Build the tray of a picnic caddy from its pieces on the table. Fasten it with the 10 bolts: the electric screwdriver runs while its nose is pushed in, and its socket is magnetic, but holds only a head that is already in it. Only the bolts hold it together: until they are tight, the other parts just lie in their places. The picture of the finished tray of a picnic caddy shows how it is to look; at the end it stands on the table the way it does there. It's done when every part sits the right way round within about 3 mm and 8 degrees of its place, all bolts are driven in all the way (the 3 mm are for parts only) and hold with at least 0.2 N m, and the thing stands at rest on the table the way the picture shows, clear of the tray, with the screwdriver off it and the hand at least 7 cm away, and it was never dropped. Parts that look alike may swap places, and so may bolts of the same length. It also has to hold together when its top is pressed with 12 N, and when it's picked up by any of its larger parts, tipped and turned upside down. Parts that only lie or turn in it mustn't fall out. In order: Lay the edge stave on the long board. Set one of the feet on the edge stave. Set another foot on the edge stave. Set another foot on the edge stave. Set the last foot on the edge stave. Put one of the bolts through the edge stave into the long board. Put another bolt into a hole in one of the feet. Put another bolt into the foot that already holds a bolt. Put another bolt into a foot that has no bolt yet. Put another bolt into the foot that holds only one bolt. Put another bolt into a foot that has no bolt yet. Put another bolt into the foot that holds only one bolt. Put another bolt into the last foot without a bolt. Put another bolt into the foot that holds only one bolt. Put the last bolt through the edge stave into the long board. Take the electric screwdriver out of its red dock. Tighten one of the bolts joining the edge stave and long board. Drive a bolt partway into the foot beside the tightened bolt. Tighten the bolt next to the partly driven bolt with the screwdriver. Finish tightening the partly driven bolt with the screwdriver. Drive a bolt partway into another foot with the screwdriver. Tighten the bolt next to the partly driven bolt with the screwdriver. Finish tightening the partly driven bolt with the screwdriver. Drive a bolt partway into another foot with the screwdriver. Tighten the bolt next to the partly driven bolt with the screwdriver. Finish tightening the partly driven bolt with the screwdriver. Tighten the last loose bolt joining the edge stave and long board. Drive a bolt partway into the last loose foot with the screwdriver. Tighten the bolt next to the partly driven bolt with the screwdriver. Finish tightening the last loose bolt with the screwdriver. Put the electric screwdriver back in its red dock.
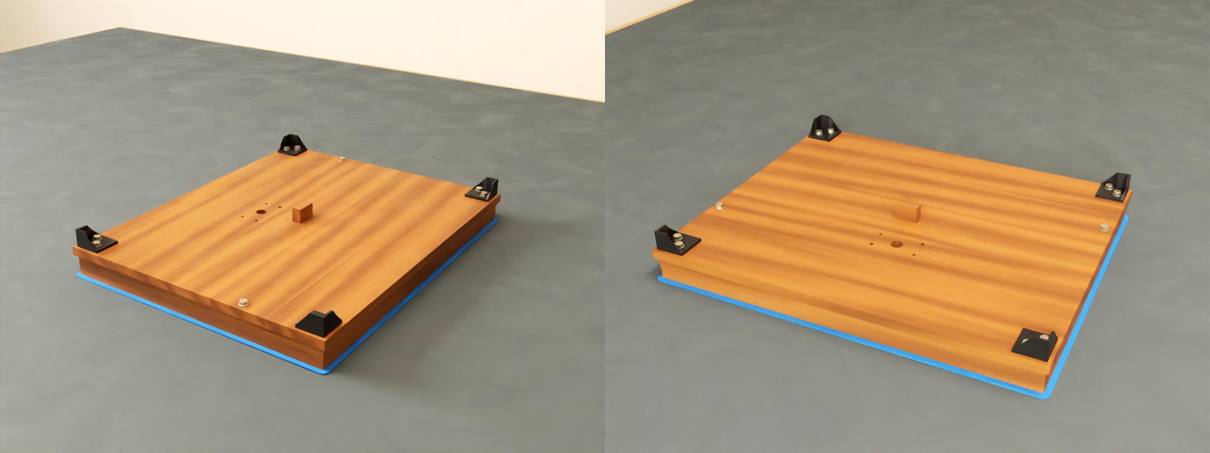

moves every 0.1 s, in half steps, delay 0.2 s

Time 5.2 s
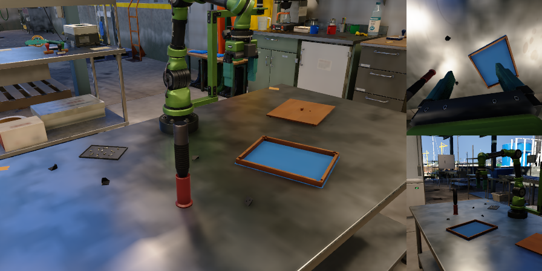C524 R530567504500600500578500562094e482503565

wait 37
R505502503500496500500
R515504515500486500500
R531510531500474500500
R550518545500466500500
R565524559500462500500
R570528566500460500500
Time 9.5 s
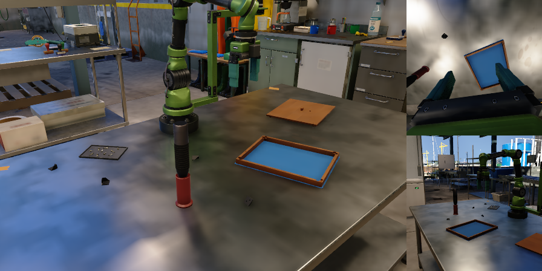C524 R535569509500600500569500572094e483503566

R570530566500462500460
R568530568500464500460
R566530568500466500460
R566530568500466498500
R567530570502466498460
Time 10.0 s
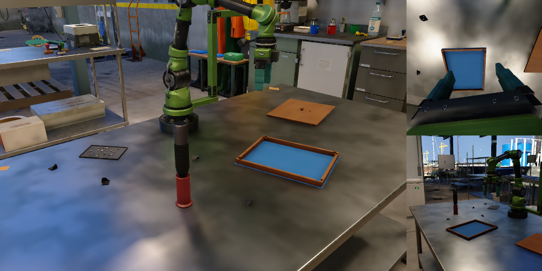C524 R556578529499600499536501593091e489504565

R568528574502466500460
R566528575500468500464
R564530575500468498500
R564530575500468498500
R564530575500468500500
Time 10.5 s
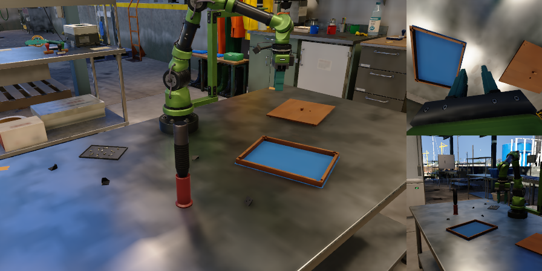C524 R575586550500600499504501600026e501507563

R562530577500468500500
R560530578502468498500
R560532578502468498500
R558534578500468500500
R556532579500468500500
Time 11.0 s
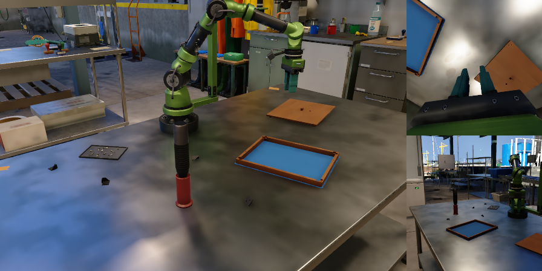C524 R591594569500600500476500597026e514514564

R556532579500468498500
R554532579500468498500
R553532581500468500500
R553532581502468500500
R548534580502466498500
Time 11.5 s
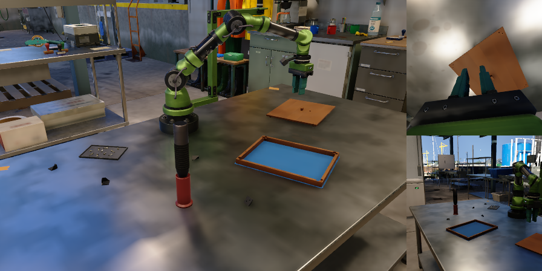C524 R606603591500600499448501585026e531526570

R543536575500466498500
R537536564500466500500
R528536548500472500500
R518538527500482498500
R511534512502490498500e510528500
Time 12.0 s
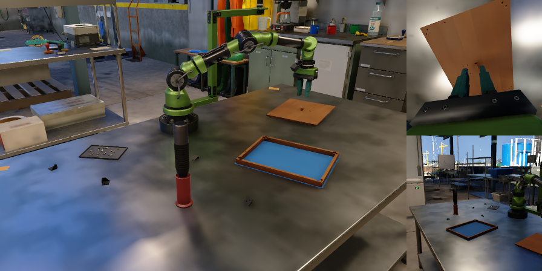C524 R618613611499600499423500564026e544546584

R505520505
hold
R500502500500500500500
hold
hold
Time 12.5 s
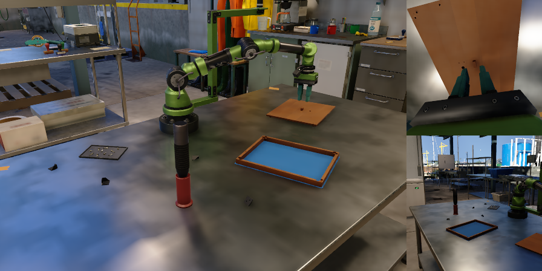C524 R620618614500600500419501559026e547553587

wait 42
R500504500
R498522500
R496540501
R498542500
R498534500
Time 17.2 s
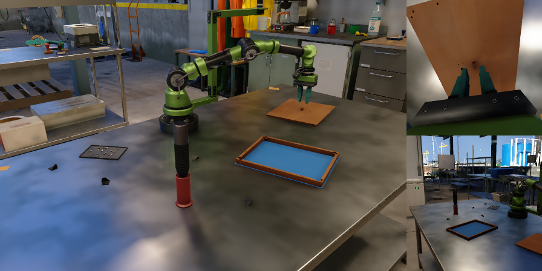C524 R619622614500600499419500559026e547554586

R500524500
R500514500
R500506500
R500504500
hold
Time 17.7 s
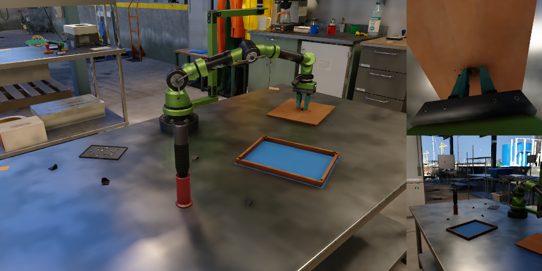C524 R619629614500600499419501559026e548556586

hold
R500500502500500500474
hold
hold
hold
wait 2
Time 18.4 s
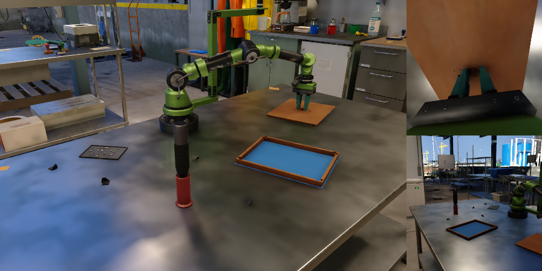C524 R619630614500600500419501559022e548557586

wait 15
R500494500
R500472500
R497448494500504500500
R486444470500522500500
R475456444500540500500
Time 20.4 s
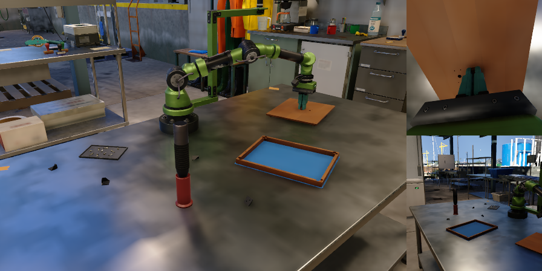C524 R619626614500600500419501559007e547554585

R470470429500546500500
R465480425500544500500e470442443
R462484422500544500500
R460484420498542502500
R459486418498542502500
